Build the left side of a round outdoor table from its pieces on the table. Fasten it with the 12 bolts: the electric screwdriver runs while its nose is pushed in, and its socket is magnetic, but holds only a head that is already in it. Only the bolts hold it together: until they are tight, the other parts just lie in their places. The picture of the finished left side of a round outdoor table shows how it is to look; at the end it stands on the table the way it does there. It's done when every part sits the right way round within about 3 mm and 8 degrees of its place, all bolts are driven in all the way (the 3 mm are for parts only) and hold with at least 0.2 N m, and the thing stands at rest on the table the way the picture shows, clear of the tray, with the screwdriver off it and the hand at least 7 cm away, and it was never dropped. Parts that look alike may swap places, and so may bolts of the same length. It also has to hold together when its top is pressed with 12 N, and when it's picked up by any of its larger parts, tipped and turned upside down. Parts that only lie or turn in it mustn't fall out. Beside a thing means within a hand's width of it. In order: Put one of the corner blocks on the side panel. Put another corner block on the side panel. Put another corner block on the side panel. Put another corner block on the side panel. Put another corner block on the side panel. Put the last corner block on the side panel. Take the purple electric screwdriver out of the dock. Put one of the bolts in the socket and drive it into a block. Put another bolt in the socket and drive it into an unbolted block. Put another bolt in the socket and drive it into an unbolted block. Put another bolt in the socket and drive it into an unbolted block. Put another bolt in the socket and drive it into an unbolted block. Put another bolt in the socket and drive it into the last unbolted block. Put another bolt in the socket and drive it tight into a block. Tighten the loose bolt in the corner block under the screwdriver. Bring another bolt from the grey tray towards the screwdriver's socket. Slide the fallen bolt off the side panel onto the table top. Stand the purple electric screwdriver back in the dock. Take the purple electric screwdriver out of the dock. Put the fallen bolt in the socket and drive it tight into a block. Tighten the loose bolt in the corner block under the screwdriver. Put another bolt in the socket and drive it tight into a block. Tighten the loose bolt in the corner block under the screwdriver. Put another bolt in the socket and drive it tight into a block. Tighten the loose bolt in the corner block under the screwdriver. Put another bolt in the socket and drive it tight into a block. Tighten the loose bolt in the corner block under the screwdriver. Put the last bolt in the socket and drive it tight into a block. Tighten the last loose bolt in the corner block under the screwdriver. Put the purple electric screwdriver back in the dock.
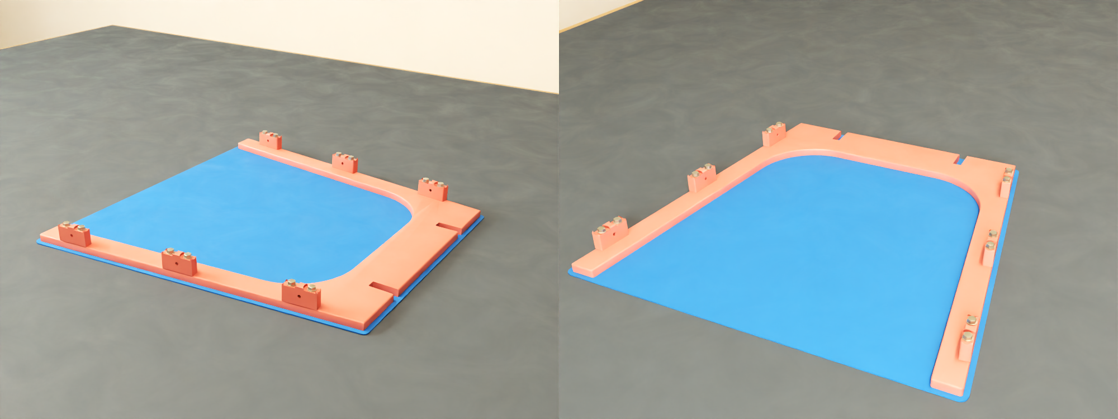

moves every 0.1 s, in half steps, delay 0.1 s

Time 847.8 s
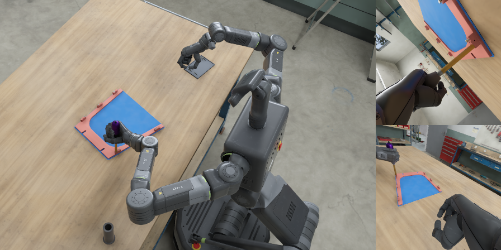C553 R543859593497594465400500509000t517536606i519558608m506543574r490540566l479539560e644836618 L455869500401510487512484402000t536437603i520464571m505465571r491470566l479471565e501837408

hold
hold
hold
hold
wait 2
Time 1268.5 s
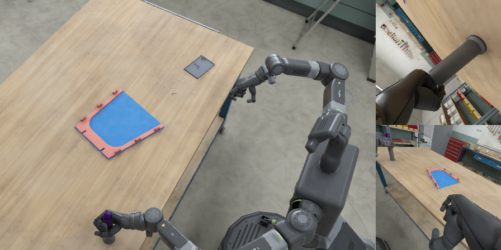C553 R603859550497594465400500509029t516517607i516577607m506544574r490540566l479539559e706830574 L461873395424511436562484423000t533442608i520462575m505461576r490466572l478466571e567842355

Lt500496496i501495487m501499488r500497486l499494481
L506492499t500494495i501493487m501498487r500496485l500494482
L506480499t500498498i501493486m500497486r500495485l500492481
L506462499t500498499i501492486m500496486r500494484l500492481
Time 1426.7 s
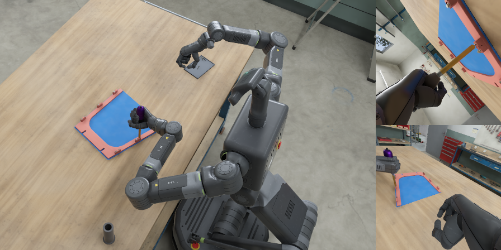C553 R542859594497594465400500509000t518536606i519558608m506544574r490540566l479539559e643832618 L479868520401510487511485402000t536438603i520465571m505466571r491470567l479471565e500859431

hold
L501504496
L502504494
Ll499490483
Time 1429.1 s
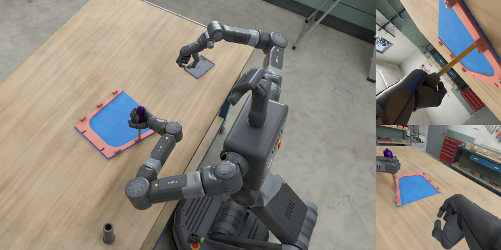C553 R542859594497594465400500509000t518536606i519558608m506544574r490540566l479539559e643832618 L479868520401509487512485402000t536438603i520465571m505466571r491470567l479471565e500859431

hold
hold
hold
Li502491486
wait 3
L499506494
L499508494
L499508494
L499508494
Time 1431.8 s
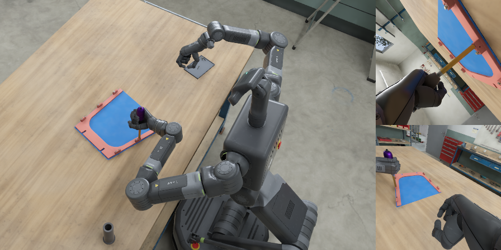C553 R542859594497594465400500509000t518536606i519558608m506544574r490540566l479539559e643832618 L479869520401509487512485402000t536438603i520465571m505466571r491470567l479471565e500860431

L501508496
L499508494497502503500r499489485
Ll500489482
L499510494
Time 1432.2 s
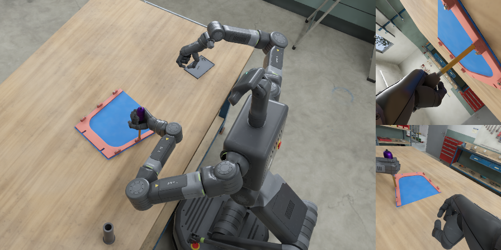C553 R542859594497594465400500509000t518536606i519558608m506544574r490540566l479539559e643832618 L479869520401509487511485402000t536438603i520465571m505466571r491470567l478471565e500860430

hold
hold
hold
hold
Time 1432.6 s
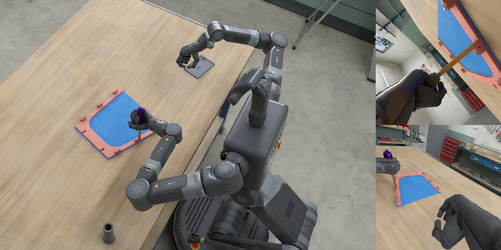C553 R542859594497594465400500509000t518536606i519558608m506544574r490540566l479539559e643832618 L479869519401509487511486402000t536438603i520465571m505466571r491470567l479472565e500860430

Lr499489485
hold
hold
hold
hold
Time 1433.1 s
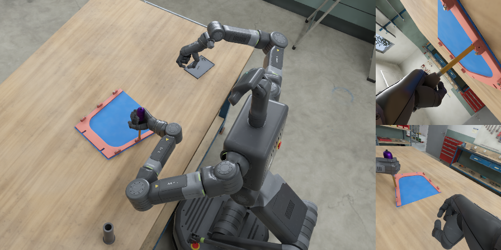C553 R542859594497594465400500509000t518536606i519558608m506544574r490540566l479539559e643832618 L479869520401509487511486402000t536438603i520465571m505466571r491470567l479472565e500860430

hold
Ll500489483
Li502491487
hold
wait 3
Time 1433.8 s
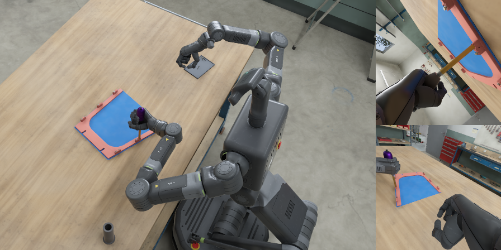C553 R542859594497594465400500509000t518536606i519558608m506544574r490540566l479539559e643832618 L479869520401509488511486402000t536438603i520465571m505466571r491470567l479471565e500860430

hold
hold
Li501491486l499490483
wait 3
L499506494497498503500
L501502496496494502500
L501498496496494502500
L501494496497494500500
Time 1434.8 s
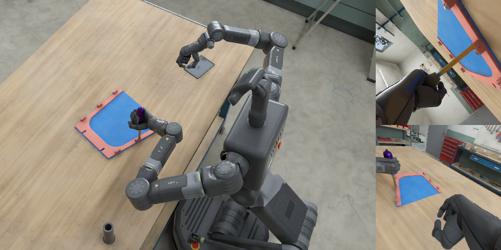C553 R542859594497594465400500509000t518536606i519558608m506544574r490540566l479539559e643832618 L479869519402510485513485402000t536437603i520465571m505466571r491470567l479471565e500860431

L501494496
L503492497498498499500
L503490497
L503488497
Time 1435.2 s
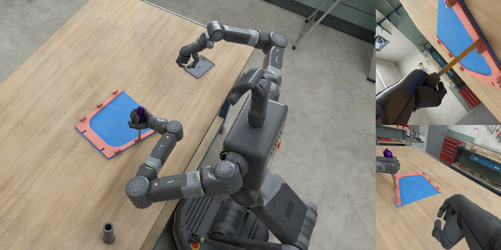C553 R541859594497594465400500509000t518536606i519558608m506544574r490540566l479539559e643832618 L479868519402510483516485402000t536437603i520465571m506466571r491470567l479471565e500860433

L503488497r499489485
L501492496
L500494497
hold
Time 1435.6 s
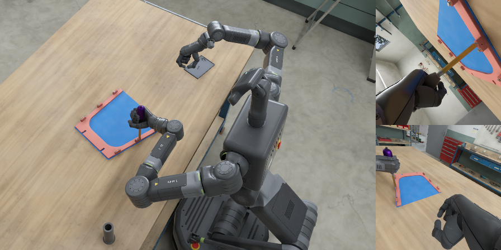C553 R542859594497594465400500509000t518536606i519558608m506544574r490540566l479539559e644832618 L479867519402510483516484402000t536437603i520465571m506466571r491470567l479471565e500859433

Ll500489483
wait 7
Li501492486
hold
hold
hold
hold
Ll499490482
L495494493501502498500
L488492490501504498500
L484490487500506500500
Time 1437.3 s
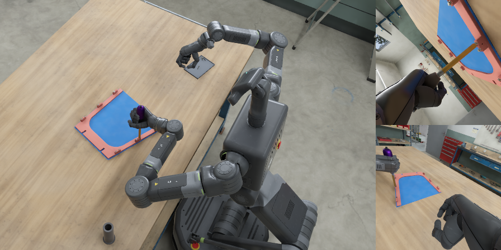C553 R542859594497594465400500509000t518536606i519558608m506544574r490540566l479539559e643832618 L479867519402510483515484402000t536437603i520465571m506466571r491470567l479471565e500859432

L488494490500506500500
L494496492
L497498495501502498500
hold
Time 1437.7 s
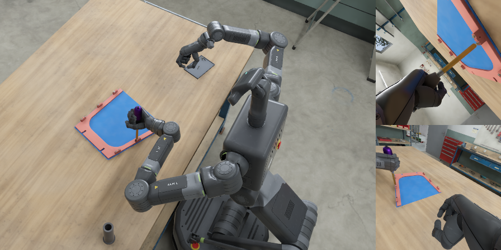C553 R541859594497594465400500509000t518536606i519558608m506544574r490540566l479539559e643832618 L476866517401509487512484402000t536437603i520465571m506466571r491470567l479471565e500858428

hold
L500498497
hold
hold
hold
hold
hold
Ll500489482
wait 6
Li502492485
hold
hold
hold
Lm499491487
hold
hold
hold
Lr498489485
L500498497i501492486m500491487
hold
L501502496
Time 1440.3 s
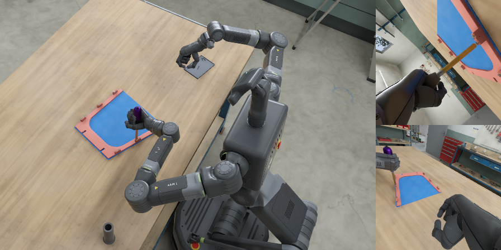C553 R541859594497594465400500509000t518536606i519558608m506544574r490540566l479539559e643832618 L475866517401510487511484402000t536438603i520465571m505466571r491470567l479471565e500858427

L501504496
L501504496e498496499
L500502497l499490482
L501502498
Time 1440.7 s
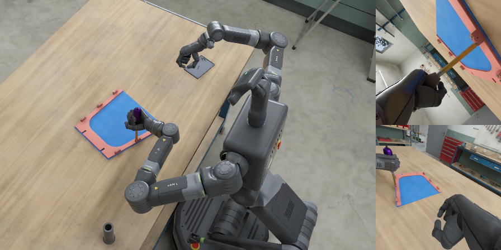C553 R542859594497594465400500509000t518536606i519558608m506544574r490540566l479539559e643832618 L475867517401510487511485402000t536438603i520465571m505466571r491470567l479471565e500858427

L500504500
L501496498
Lr499489486
hold
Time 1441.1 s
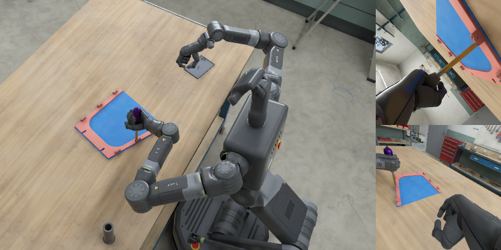C553 R541859594497594465400500509000t518536606i519558608m506544574r490540566l479539559e643832618 L475867517401510487511484402000t536438603i520465571m505466571r491470567l479471565e500857427

hold
hold
hold
Lr499489485
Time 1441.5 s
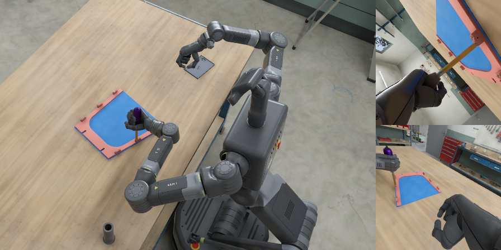C553 R542859594497594465400500509000t518536606i519558608m506544574r490540566l479539559e643832618 L475867517401510487511484402000t536438603i520465571m505466571r491470567l479471565e500857427

L500498497
L500500497500500500500m500491487
L500502497
L501504498499500502500
L503508497
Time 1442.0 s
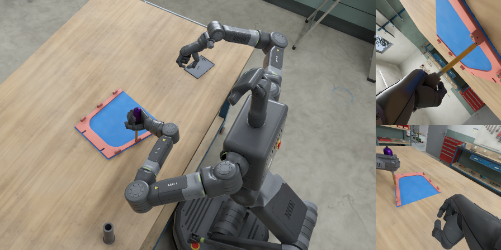C553 R542859594497594465400500509000t518536606i519558608m506544574r490540566l479539559e643832618 L475867517401509487511484402000t536438603i520465571m505466571r491470567l479471565e500858427

L501510496i501491486l500489482
L501510496
L500510497499500502500
L503512497
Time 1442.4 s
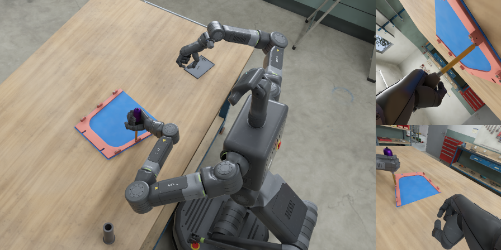C553 R542859594497594465400500509000t518536606i519558608m506544574r490540566l479539559e643832618 L475868517401509487512485402000t536438603i520465571m505466571r491470567l479471565e500858427

hold
hold
hold
hold
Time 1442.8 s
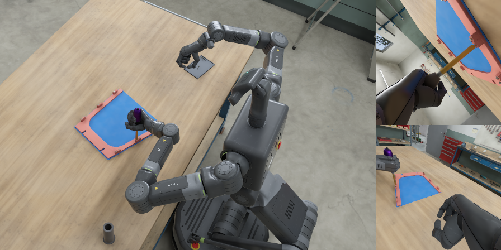C553 R542859594497594465400500509000t518536606i519558608m506544574r490540566l479539559e643832618 L476868517401510487512486402000t536437603i519465571m505466571r491470567l479471565e500859427

L500508497
L501508496
hold
hold
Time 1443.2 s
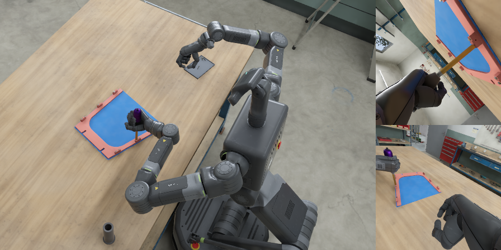C553 R542859594497594465400500509000t518536606i519558608m506544574r490540566l479539559e643832618 L476869517401510487512485402000t536437603i519465571m505466571r491470567l479471565e500859427

L500508497
hold
L501508496
L501508496
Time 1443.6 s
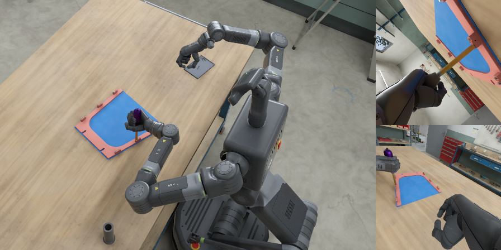C553 R542859594497594465400500509000t518536606i519558608m506544574r490540566l479539559e643832618 L476869517401510487512485402000t536437603i519465571m505466571r491470567l479471565e500859427

hold
hold
hold
hold
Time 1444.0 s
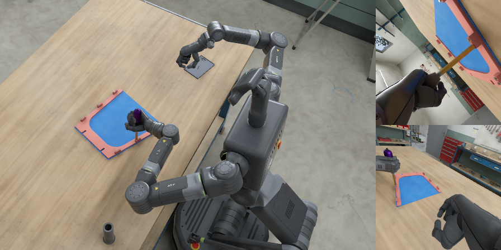C553 R542859594497594465400500509000t518536606i519558608m506544574r490540566l479539559e643832618 L476869517401509487512485402000t536437603i519465571m505466571r491470567l479471565e500859427

hold
L500508497l499490482
hold
hold
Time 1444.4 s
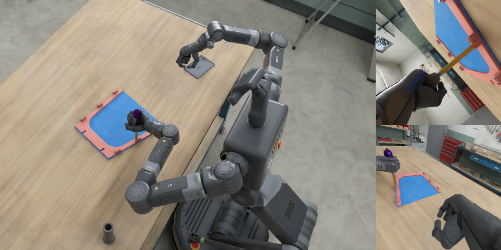C553 R542859594497594465400500509000t518536606i519558608m506544574r490540566l479539559e643832618 L476869517401509487512485402000t536437603i519465571m505466571r491470567l479471565e500859427

Li502492486
Lm501491487
L500506497497502503500
Ll500489483
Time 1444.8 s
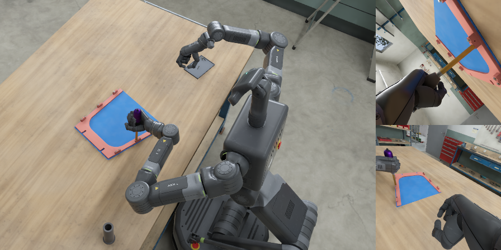C553 R542859594497594465400500509000t518536606i519558608m506544574r490540566l479539559e643832618 L476869517401510486512485402000t536438603i520465571m505466571r491470567l478472565e500859427

Lm500491487
hold
hold
hold
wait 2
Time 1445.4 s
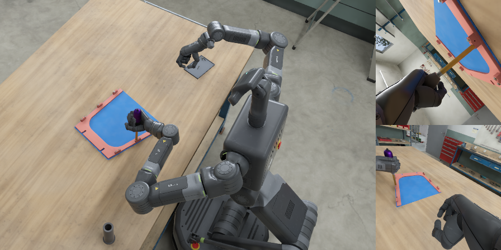C553 R542859594497594465400500509000t518536606i519558608m506544574r490540566l479539559e643832618 L476869517401509487511485402000t536438603i520465571m506466571r491470567l479471565e500859427

L500504497
L500498497499500502500
L501492498
L501494498497500500500
hold
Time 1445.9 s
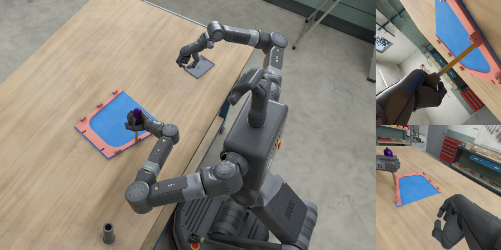C553 R542859594497594465400500509000t518536606i519558608m506544574r490540566l479539559e643832618 L475868517401510487511485402000t536438603i520465571m506466571r491470567l479471565e500859427

L501506496499500502500i501492486m499491487
L502514494499500504500
hold
hold
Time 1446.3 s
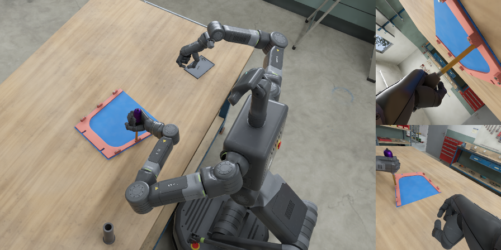C553 R542859594497594465400500509000t518536606i519558608m506544574r490540566l479539559e643832618 L476869517401509487512485402000t536438603i520465571m505466571r491470567l479471565e500859427

L500500497498502499500
L500492497m500491487
L501492498
L501498498
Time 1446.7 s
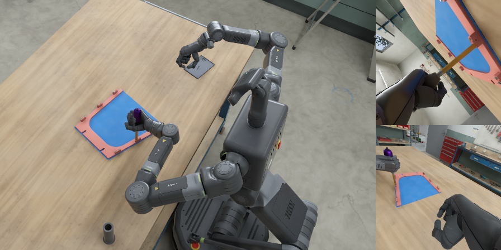C553 R541859594497594465400500509000t518536606i519558608m506544574r490540566l479539559e643832618 L475868517401510487511485402000t536437603i520465571m505466571r491470567l479471565e500859427

L503506497
L501512496497500503500
L499512494
hold
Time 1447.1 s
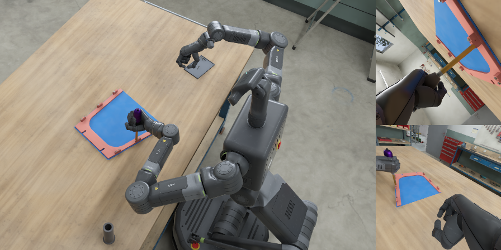C553 R542859594497594465400500509000t518536606i519558608m506544574r490540566l479539559e643832618 L476869517401509487512485402000t536438603i520465571m505466571r491470567l479471565e500859427

L499502494499498502500
L499496494497496500500
L501494496497494500500
L500492497498496499500
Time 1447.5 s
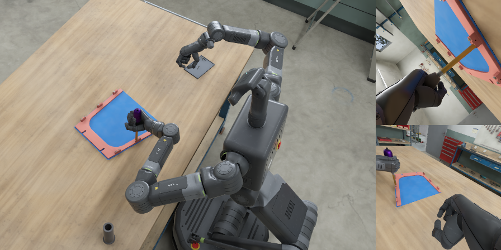C553 R542859594497594465400500509000t518536606i519558608m506544574r490540566l479539559e643832618 L476869517402510484514485402000t536437603i520465571m505466571r491470567l479471565e500860428

L501492496
L503490497
L503488497m500491487
L501486498
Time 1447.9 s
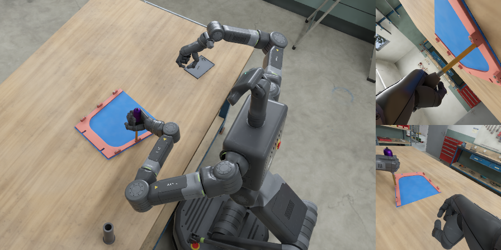C553 R541859594497594465400500509000t518536606i519558608m506544574r490540566l479539559e643832618 L476868517402510483516485402000t536437603i520465571m505466571r491470567l479471565e500860429

hold
L501494498
hold
hold
hold
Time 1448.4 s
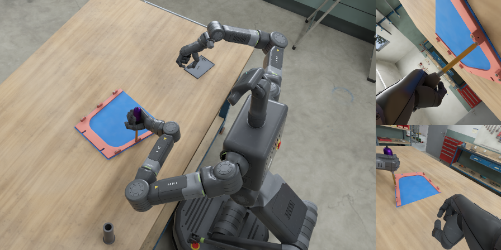C553 R541859594497594465400500509000t518536606i519558608m506544574r490540566l479539559e643832618 L476867517402510483515484402000t536438603i520465571m505466571r491470567l479471565e500859429

hold
L500496497
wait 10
L505496504501508498500e498490490
L508494509501520498500
L510494513501528498500
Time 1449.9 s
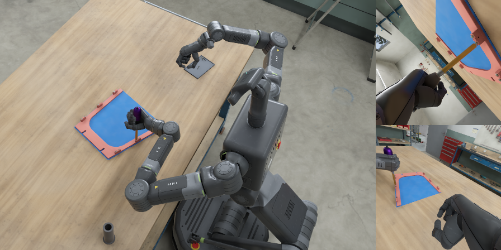C553 R541859594497594465400500509000t518536606i519558608m506544574r490540566l479539559e643832618 L476867517402510485514484402000t536438603i520465571m505466571r491470567l479471565e500858428

L510498513501532498500
L509498515501534498500
L509496515500534500500
L507496516500534500500
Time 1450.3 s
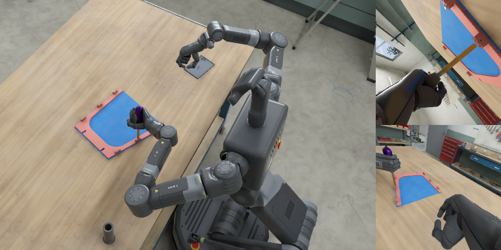C553 R542859594497594465400500509000t518536606i519558608m506544574r490540566l479539559e644832618 L477866521401510505493485401000t536438603i520465571m505466571r491470567l479471565e500856421

L507496516498534499500l499490483
L507498513500530497500
L505496509501524498500e501482477
L503498505501514498500
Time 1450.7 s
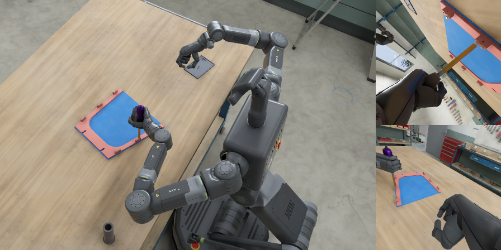C553 R541859594497594465400500509000t518536606i519558608m506544574r490540566l479539559e644832618 L479866525404510525474484405000t536438603i520465571m505466571r491470567l479471565e501853414

L500498503501508498500i501491486
hold
L501498498498502499500
hold
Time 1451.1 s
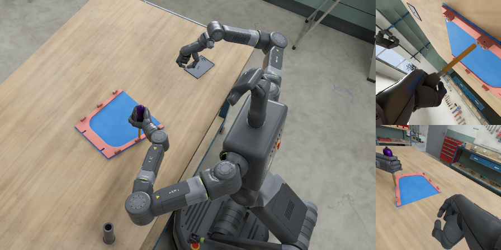C553 R541859594497594465400500509000t518536606i519558608m506544574r490540566l479539559e643833618 L479866527406510534465485407000t536437603i520465571m505466571r491470567l479471565e501851412

hold
hold
hold
hold
Ll500489482
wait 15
L503498497
hold
L503502497
L501504498
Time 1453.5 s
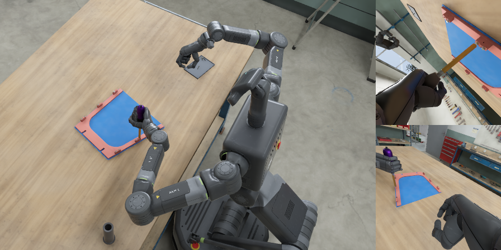C553 R541859594497594465400500509000t518536606i519558608m506544574r490540566l479539559e643833618 L480867527407510534465484408000t536437603i520465571m505466571r491470567l479471565e501851412

L501504498
L501502498
hold
L503500497
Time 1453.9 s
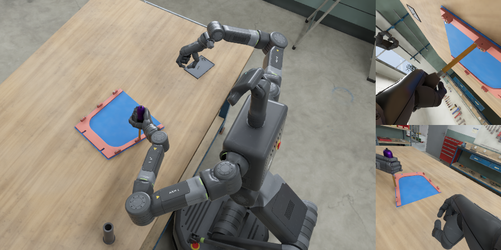C553 R541859594497594465400500509000t518536606i519558608m506544574r490540566l479539559e643833618 L480868527407510534465484408000t536437603i520465571m505466571r491470567l479471565e501852412

L503504497500500500500l499490483
L501508496502500501500
L501512496
L498516496500500503500
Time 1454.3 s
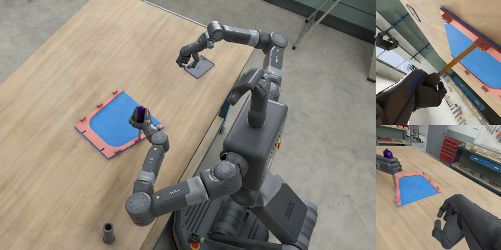C553 R542859594497594465400500509000t518536606i519558608m506544574r490540566l479539559e643832618 L480868527406509534465485408000t536437603i520465571m505466571r491470567l479471565e502853412

hold
Lr499489486
L500502497499502502500
L500496497498500499500
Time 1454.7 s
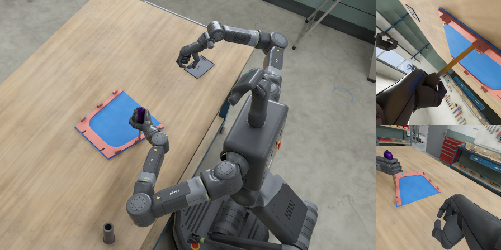C553 R542859594497594465400500509000t518536606i519558608m506544574r490540566l479539559e643833618 L480869527406509534465485408000t536437603i519465571m505466571r491470567l478471565e502854412

L500494497
Ll500489482
L503506497m500490488
L501514496502500504500
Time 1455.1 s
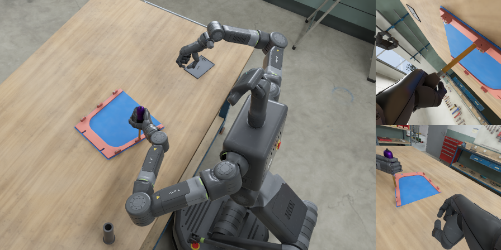C553 R541859594497594465400500509000t518536606i519558608m506544574r490540566l479539559e643833618 L479868527406510534465485408000t536437603i520465571m505466571r491470567l479471565e501853412

L501516496
hold
L498504499499502502500
L500496500498502499500
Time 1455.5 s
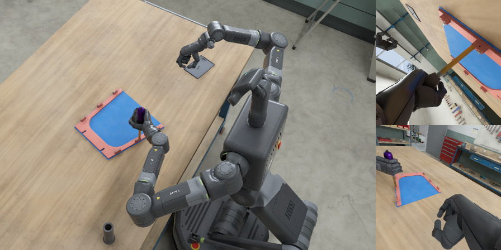C553 R542859594497594465400500509000t518536606i519558608m506544574r490540566l479539559e643833618 L480869527406509534465485407000t536437603i519465571m505466571r491470567l479471565e502854412

L501494498
hold
L503506497500500503500
L501514496502500504500m500491487
